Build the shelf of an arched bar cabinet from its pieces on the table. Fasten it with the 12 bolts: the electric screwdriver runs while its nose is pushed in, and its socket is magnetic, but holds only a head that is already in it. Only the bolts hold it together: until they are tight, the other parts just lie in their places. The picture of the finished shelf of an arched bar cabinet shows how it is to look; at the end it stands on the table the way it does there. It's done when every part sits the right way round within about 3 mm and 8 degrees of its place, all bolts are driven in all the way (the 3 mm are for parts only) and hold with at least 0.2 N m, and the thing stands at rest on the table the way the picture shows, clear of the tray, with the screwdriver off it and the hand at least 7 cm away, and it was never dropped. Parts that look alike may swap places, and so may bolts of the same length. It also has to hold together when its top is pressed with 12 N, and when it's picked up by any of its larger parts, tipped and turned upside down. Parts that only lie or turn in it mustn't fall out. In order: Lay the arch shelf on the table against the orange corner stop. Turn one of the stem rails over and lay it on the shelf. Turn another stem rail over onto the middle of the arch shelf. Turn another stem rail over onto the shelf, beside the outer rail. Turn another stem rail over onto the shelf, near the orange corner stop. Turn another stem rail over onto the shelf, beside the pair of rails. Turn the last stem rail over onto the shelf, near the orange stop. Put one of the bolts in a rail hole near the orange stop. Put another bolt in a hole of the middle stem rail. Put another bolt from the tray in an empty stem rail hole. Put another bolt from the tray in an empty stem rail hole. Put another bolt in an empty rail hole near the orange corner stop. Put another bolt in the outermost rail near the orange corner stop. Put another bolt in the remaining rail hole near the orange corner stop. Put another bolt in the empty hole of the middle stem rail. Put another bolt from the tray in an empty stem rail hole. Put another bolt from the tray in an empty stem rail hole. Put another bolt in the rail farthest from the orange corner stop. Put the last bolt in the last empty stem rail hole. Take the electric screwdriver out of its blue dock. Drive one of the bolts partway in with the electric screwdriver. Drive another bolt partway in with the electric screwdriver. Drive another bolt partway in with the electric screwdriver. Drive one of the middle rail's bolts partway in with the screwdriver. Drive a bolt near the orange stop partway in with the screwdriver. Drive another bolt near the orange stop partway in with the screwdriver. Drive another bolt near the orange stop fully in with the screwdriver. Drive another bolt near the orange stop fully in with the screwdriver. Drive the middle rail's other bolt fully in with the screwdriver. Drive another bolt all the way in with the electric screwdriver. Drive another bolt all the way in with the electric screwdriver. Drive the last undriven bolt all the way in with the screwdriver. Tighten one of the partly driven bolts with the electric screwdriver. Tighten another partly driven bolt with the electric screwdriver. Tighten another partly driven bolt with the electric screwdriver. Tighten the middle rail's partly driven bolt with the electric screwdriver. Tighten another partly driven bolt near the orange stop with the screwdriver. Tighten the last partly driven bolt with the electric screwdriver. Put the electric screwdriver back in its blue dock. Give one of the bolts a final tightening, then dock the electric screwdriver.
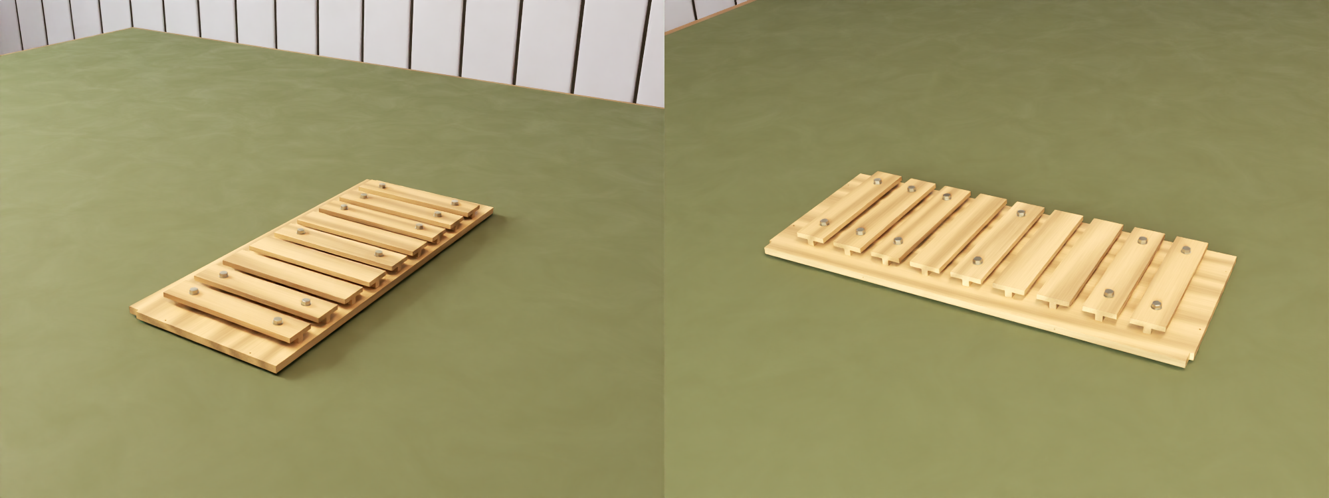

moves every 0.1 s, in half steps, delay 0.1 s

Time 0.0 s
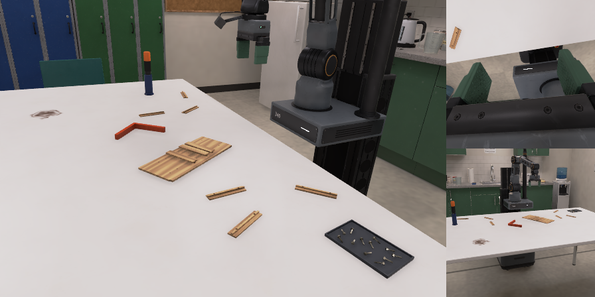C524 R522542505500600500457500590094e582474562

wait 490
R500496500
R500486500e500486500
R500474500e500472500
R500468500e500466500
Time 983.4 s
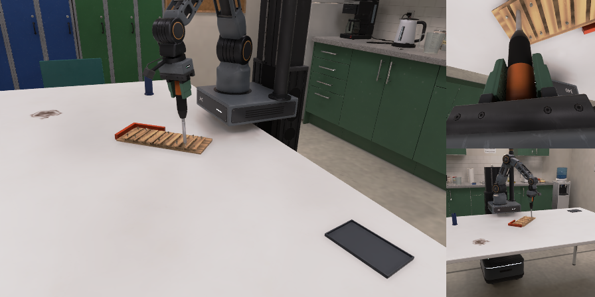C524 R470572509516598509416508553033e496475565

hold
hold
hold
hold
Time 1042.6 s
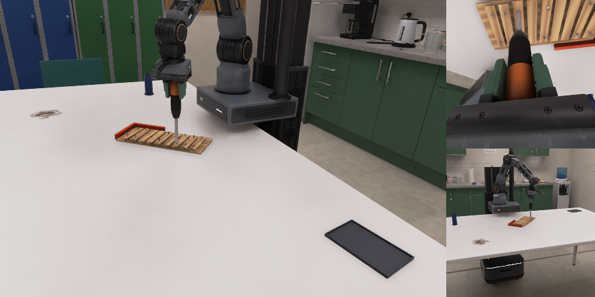C524 R465572510503599514402500521033e496475564

R500506500
R501508502
R501510502
hold
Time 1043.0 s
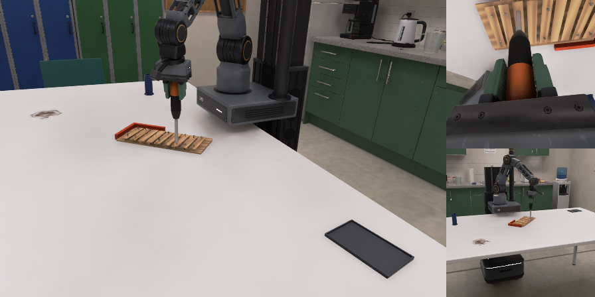C524 R465573510503599514402500521033e496475564

hold
hold
R502506499501500498500
hold
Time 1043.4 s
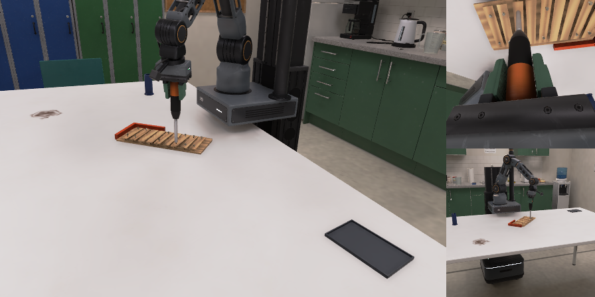C524 R465573510502599515402499521033e496475564

hold
hold
hold
hold
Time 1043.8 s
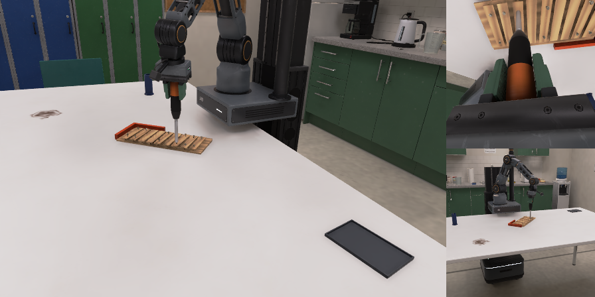C524 R465573510503599516402500521033e496475564

hold
hold
hold
hold
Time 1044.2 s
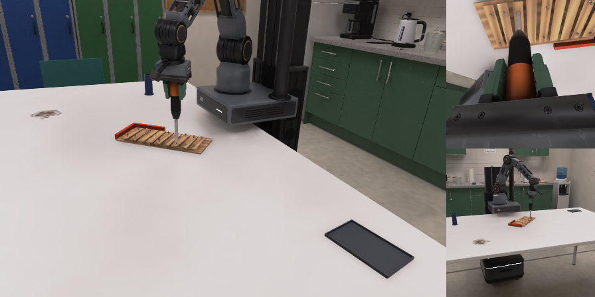C524 R465573510503599516402500521033e496475564

hold
hold
hold
hold
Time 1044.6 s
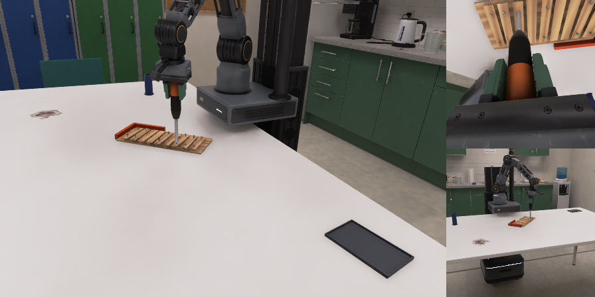C524 R465573510503599515402500521033e496475564

hold
hold
hold
hold
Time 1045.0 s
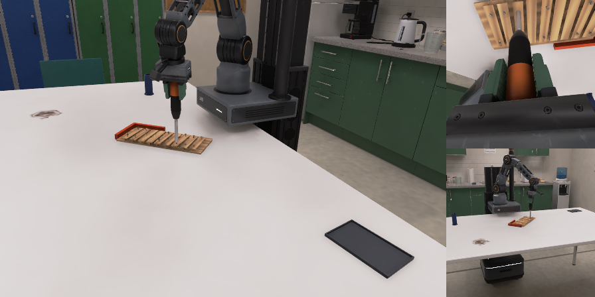C524 R465573510503599516402499521033e496475564

hold
hold
hold
hold
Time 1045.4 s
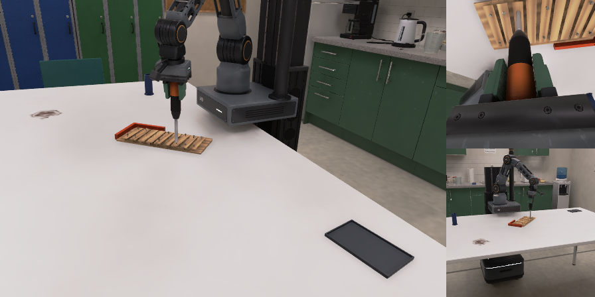C524 R465573510503599516402499521033e496475564

hold
hold
hold
hold
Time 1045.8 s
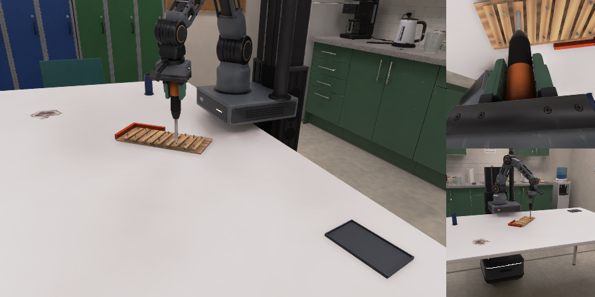C524 R465573510503599516402499521033e496475564

hold
hold
hold
R500502500
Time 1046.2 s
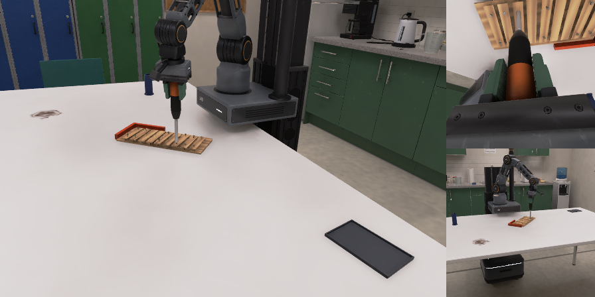C524 R465573510503599516402499521033e496475564

R502496499
R500496500
R500498500
hold
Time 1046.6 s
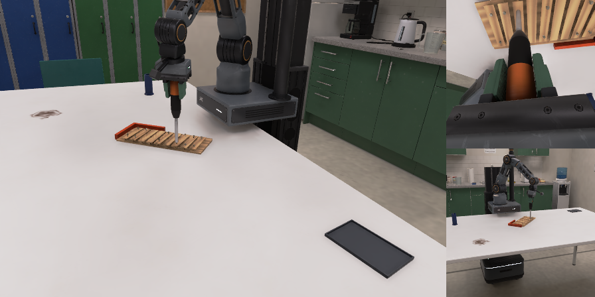C524 R465572510503599515402500521033e496475564

hold
hold
hold
hold
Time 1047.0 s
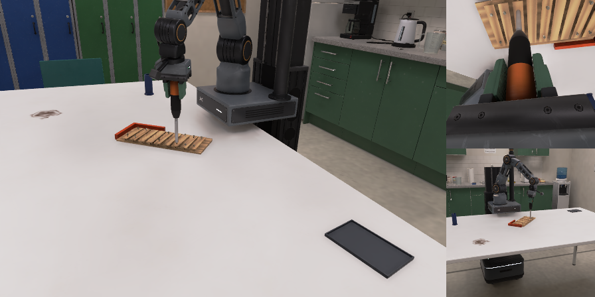C524 R465572510503599515402500521033e496475564

hold
hold
hold
hold
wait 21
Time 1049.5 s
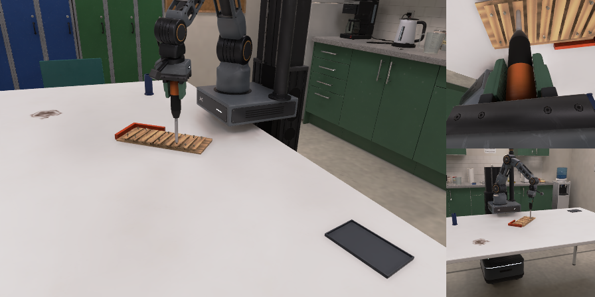C524 R465572510503599515402500521033e496475564

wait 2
R500500500
R499500498
R501498498
R502498499
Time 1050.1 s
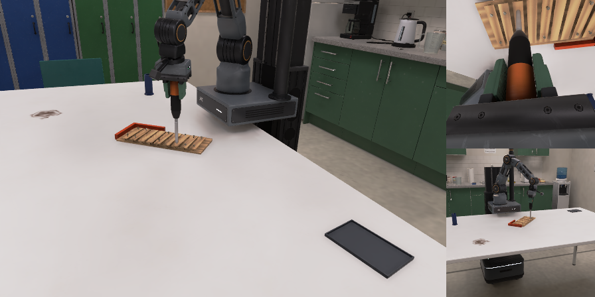C524 R465572509503599515402500521033e496475564

hold
R501498502
R501498502
hold
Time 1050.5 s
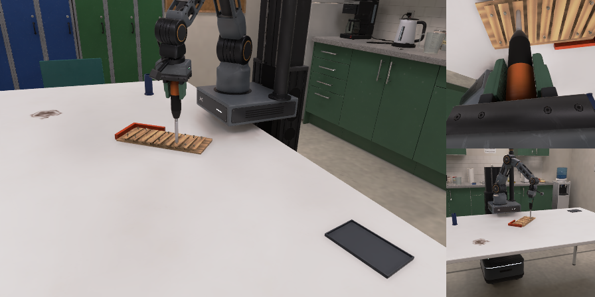C524 R465572510503599515402500521033e496475564

R499498502
R498500501
hold
R498498499
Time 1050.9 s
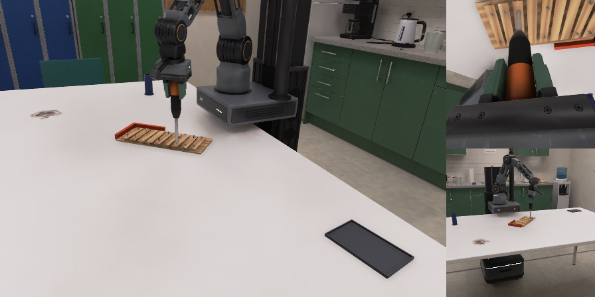C524 R465572510503599515402500521033e496475564

R500498500
hold
hold
hold
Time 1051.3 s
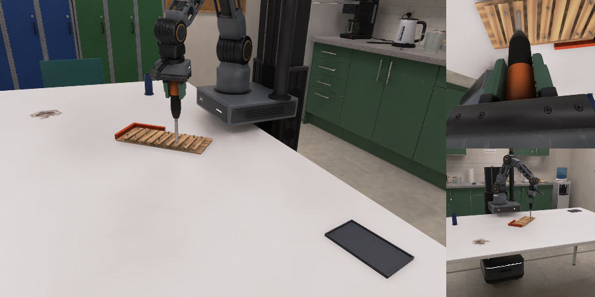C524 R465572510503599515402500521033e496475564

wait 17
R501500502
R501502502
R501504502
hold
R500506500
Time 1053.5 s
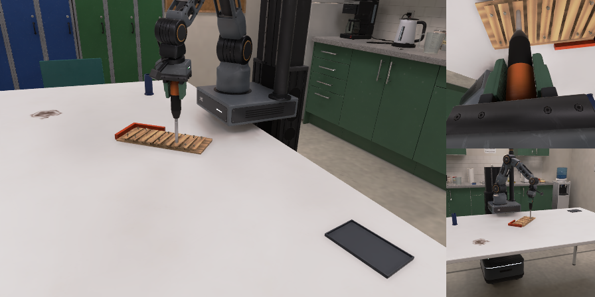C524 R465572510503599515402500521033e496475564

R501508502
R501508502
R501508502
hold
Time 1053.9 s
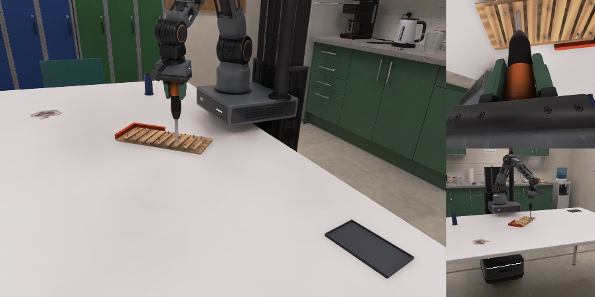C524 R465573510503599515402500521033e496475564

R500508500
hold
hold
hold
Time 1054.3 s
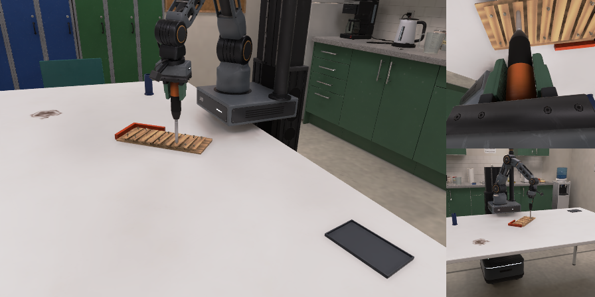C524 R465573510503599515402500521033e496475564

hold
hold
hold
hold
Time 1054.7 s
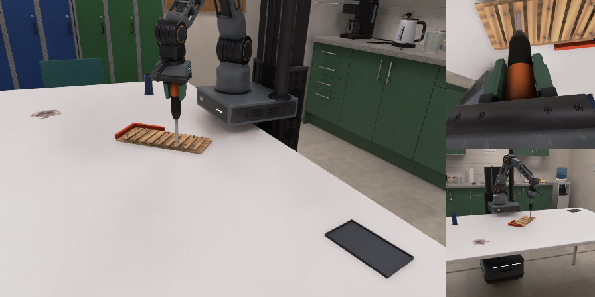C524 R465573510503599515402500521033e496475564

hold
hold
hold
hold
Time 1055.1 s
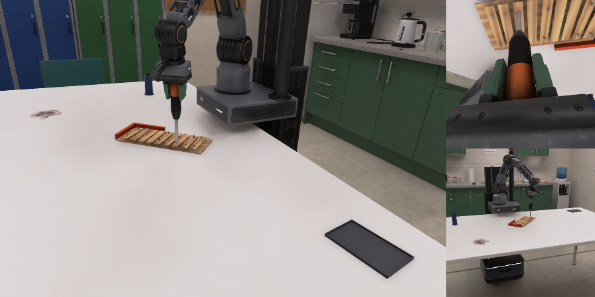C524 R465573510503599515402500521033e496475564

hold
hold
hold
hold
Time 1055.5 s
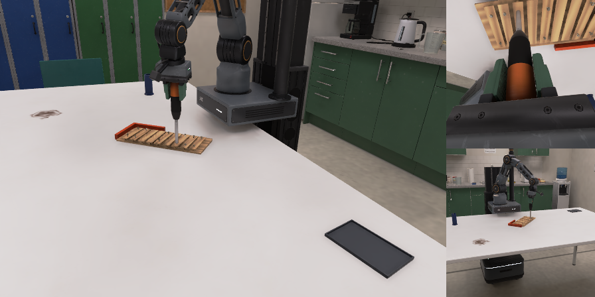C524 R465573510503599515402500521033e496475564

hold
hold
hold
hold
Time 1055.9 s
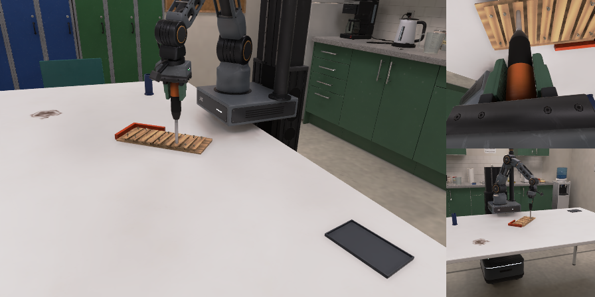C524 R465573510503599515402500521033e496475564

hold
hold
hold
hold
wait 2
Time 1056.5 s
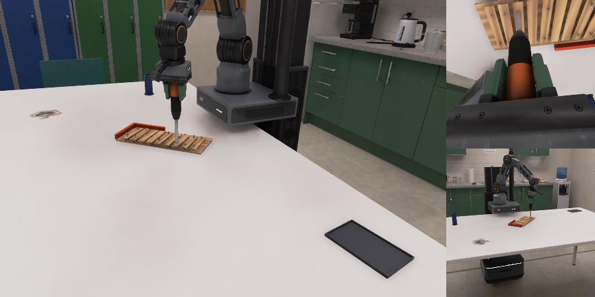C524 R465573510503599515402500521033e496475564

hold
hold
hold
hold
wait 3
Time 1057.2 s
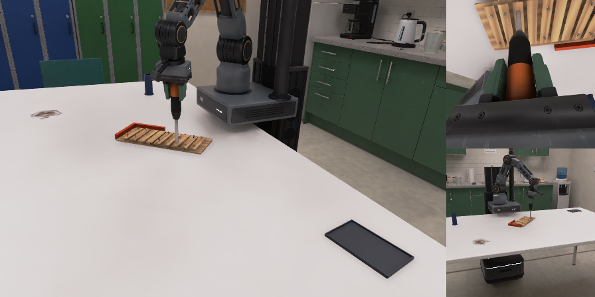C524 R465573510503599515402500521033e496475564

hold
hold
hold
hold
hold
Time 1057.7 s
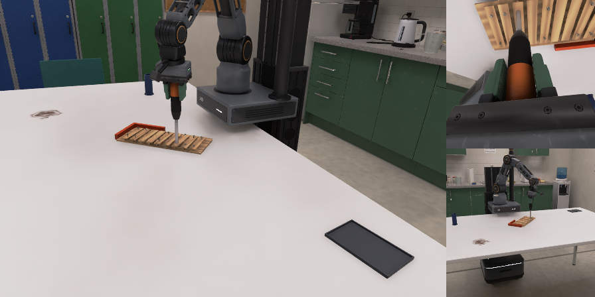C524 R465573510503599515402500521033e496475564

hold
hold
hold
hold
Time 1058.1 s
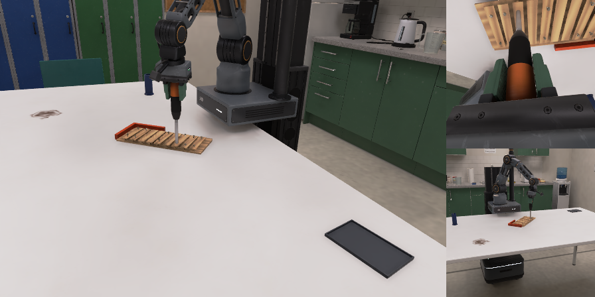C524 R465573510503599515402500521033e496475564

hold
hold
hold
hold
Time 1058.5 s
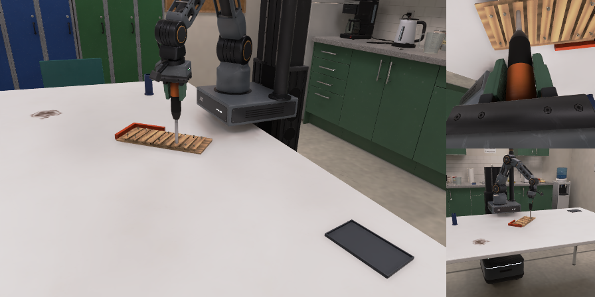C524 R465573510503599515402500521033e496475564

hold
hold
hold
hold
hold
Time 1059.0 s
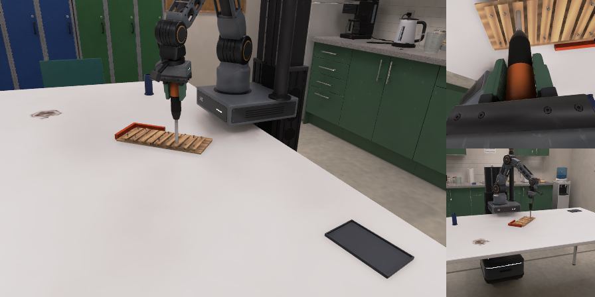C524 R465573510503599515402500521033e496475564

hold
hold
hold
hold
hold
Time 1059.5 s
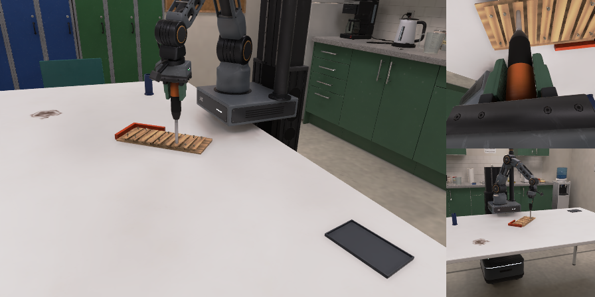C524 R465573510503599515402500521033e496475564

hold
hold
hold
hold
hold
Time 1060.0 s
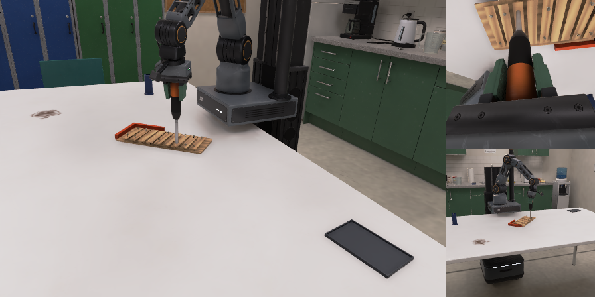C524 R465573510503599515402500521033e496475564

hold
hold
hold
hold
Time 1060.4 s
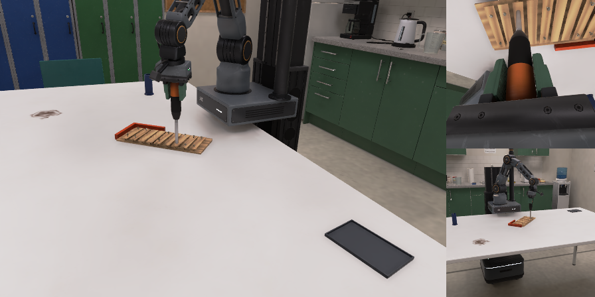C524 R465573510503599515402500521033e496475564

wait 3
R501504502
R501502502
R497500503499500498500
R492500502500500494500
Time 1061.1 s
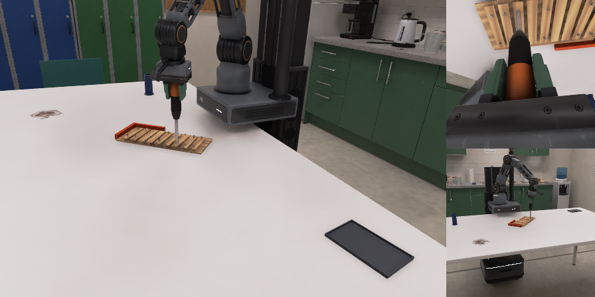C524 R465573510503599514402500521033e496475564

R487502504499500490500
R483502505498500488500
R479504506498500486500
R476504505497500484500
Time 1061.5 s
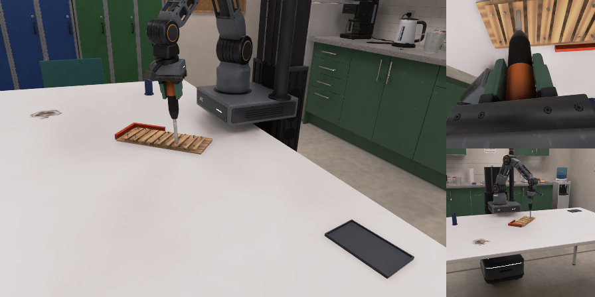C524 R461573511513598512403510521033e492476564

R475504506499500482500
R475506506497500484500
R475506508497500484500
R475506506497500484500
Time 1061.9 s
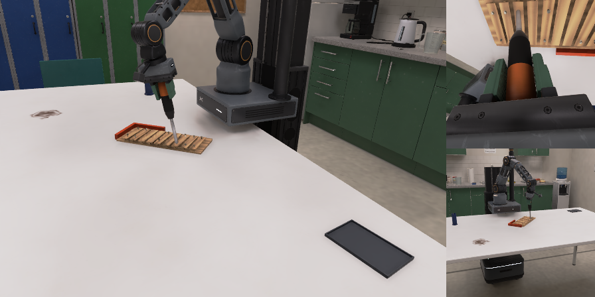C524 R456574512526596509405524520033e486479562

R476506505499500484500
R478506505498500486500
R481506506498500486500
R480506504498500488500
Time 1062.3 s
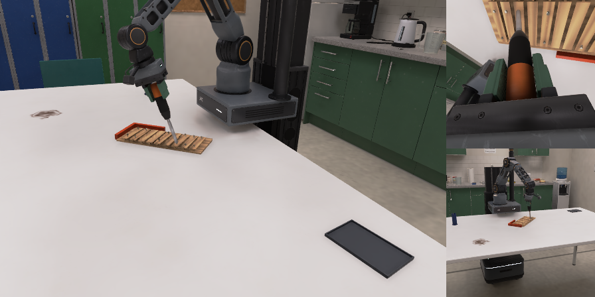C524 R451575513538592507409536519033e480483561

R482506503498500488500
R487504504497500490500
R490502503498500494500
R494498502
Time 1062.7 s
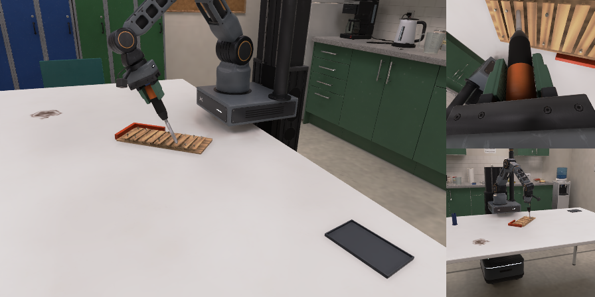C524 R448576514545589506412543519033e476485560

R496492501499500498500
R498486501499500498500
R500484500
R500486500
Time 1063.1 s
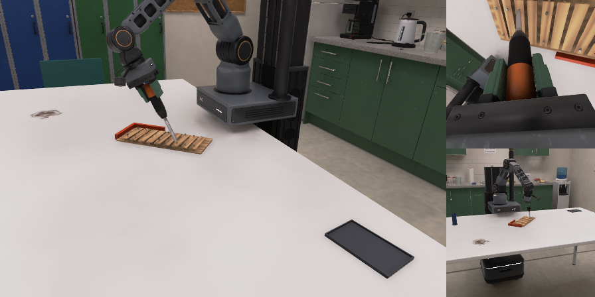C524 R448574514546589506412544519033e476485560

R500482500
R500476500502502506500
R502472499502502514500
R504476499505502522500
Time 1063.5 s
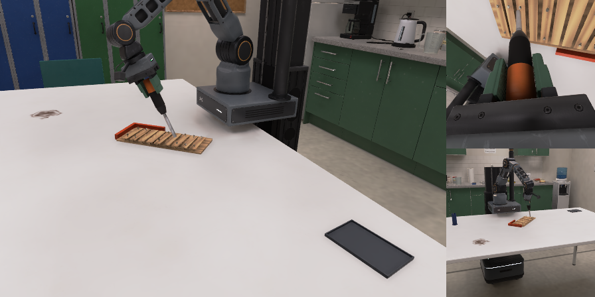C524 R448570514541591506410539520033e479482562

R506480498508504527500
R506484498509506535500
R506486498509506537500
R505488496508504533500
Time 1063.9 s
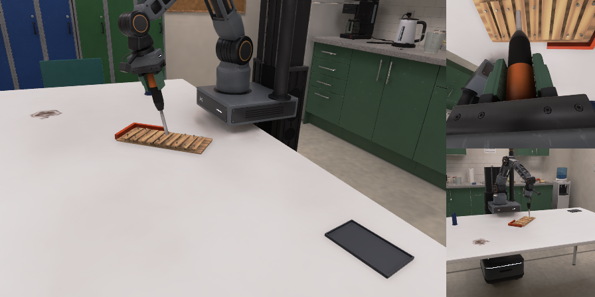C524 R449566513518598511404515525033e487477565

R505494494506504525500
R505498496505502515500
R502498499503502510500
hold
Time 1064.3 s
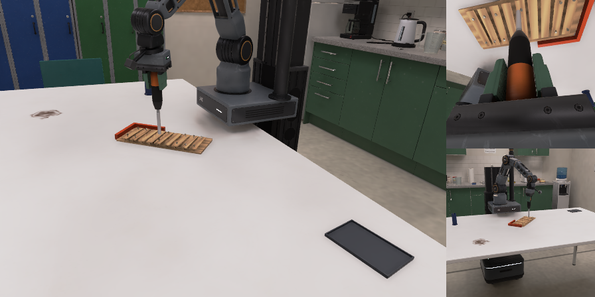C524 R450566512504599515404500528033e491476565

hold
hold
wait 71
R497502503
R494506506
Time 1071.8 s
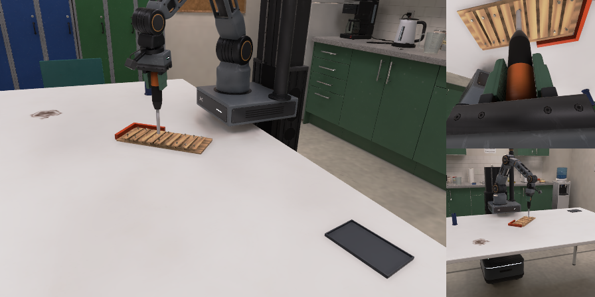C524 R450566512504599515404500528033e491476565

R488512508
R486516509
R490518507
R495516506
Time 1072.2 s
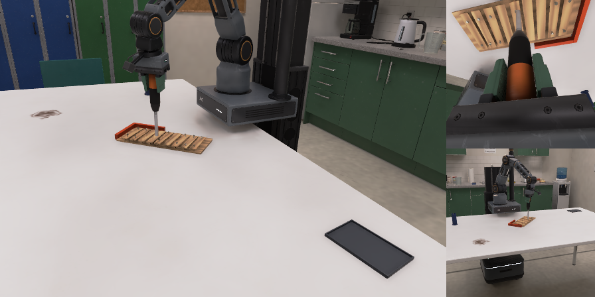C524 R447569514504599515404500528033e489477565

R499510502
R500506500
hold
R502498501
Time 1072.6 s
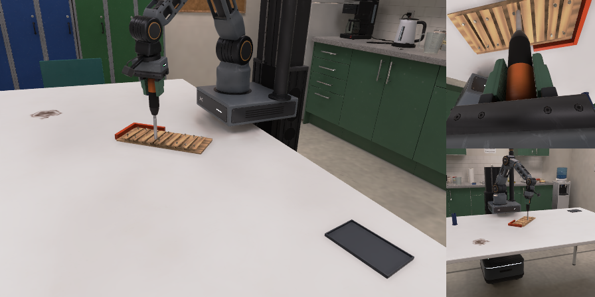C524 R447572515504599515404500528033e488477564

R504498501
R506498500
R506498498
R504498499
